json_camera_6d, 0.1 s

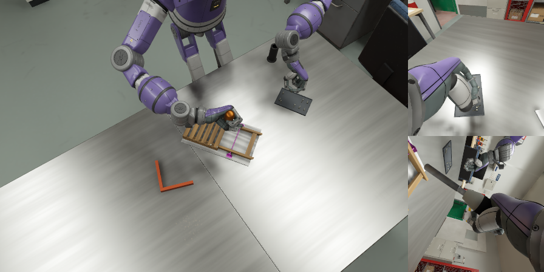R 132 -18 995, 74 67 -9, 68 -72 17, 0, tips 35 63 103, 20 36 70, 5 35 69, -9 32 63. L 366 -187 1203, -25 73 64, -96 -29 -4, 0, tips 17 -41 106, 19 -54 107, 7 -45 63, -10 -43 56. Base. Camera 1100, -3 -45 -89
{"right": {"position": [0.132, -0.018, 0.995], "rotation": [-0.051, 0.180, 0.982, 0.675, -0.718, 0.167], "gripper": 0.000, "thumb": [0.035, 0.063, 0.103], "index": [0.020, 0.036, 0.070], "middle": [0.005, 0.035, 0.069], "ring": [-0.009, 0.032, 0.063]}, "left": {"position": [0.366, -0.187, 1.203], "rotation": [-0.153, 0.621, -0.769, -0.956, -0.289, -0.043], "gripper": 0.000, "thumb": [0.017, -0.041, 0.106], "index": [0.019, -0.054, 0.107], "middle": [0.007, -0.045, 0.063], "ring": [-0.010, -0.043, 0.056]}, "base": [0.000, 0.000, 0.000]}

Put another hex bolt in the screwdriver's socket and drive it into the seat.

{"right": {"position": [0.145, -0.044, 0.989], "rotation": [0.082, 0.164, 0.983, 0.663, -0.745, 0.069], "gripper": 0.000, "thumb": [0.034, 0.066, 0.102], "index": [0.022, 0.046, 0.055], "middle": [0.005, 0.044, 0.056], "ring": [-0.010, 0.044, 0.054]}, "left": {"position": [0.327, -0.170, 1.186], "rotation": [-0.280, 0.405, -0.870, -0.868, -0.495, 0.049], "gripper": 0.000, "thumb": [0.018, -0.045, 0.103], "index": [0.019, -0.048, 0.104], "middle": [0.007, -0.044, 0.063], "ring": [-0.010, -0.043, 0.056]}, "base": [0.000, 0.000, 0.000]}
